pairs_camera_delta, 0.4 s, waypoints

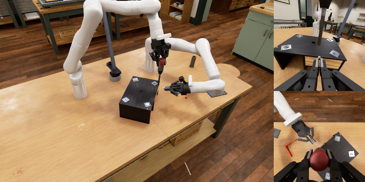R 147 -174 1044, 20 91 37, -83 36 -42, 36. L 209 -17 1165, -93 3 36, 23 -73 65, 3. Camera 932, 2 -75 -66

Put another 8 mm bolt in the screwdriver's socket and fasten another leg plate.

R: position x=+0 y=-1 z=+0 grip=-10 | L: position x=-43 y=+1 z=+6 rotation rx=-6.0 ry=-0.8 rz=+4.9
